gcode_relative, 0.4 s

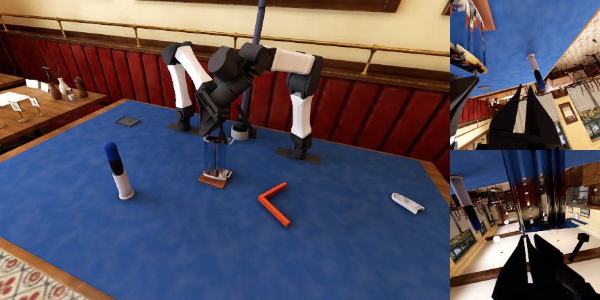R 328 -37 189, 99 7 -7, -7 100 0, 6. L 432 -1 250, 23 -66 -72, 92 -10 39, 14. Camera 900 226 560, -77 -26 -58, -35 94 4

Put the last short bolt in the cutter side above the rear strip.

T1 G91 G1 X-0.2 Y0.7 Z-1.7 A0.1 B-0.1 C-0.2 S2.7
T2 G91 G1 X0.0 Y0.0 Z0.0 A0.0 B0.0 C0.0 S14.0
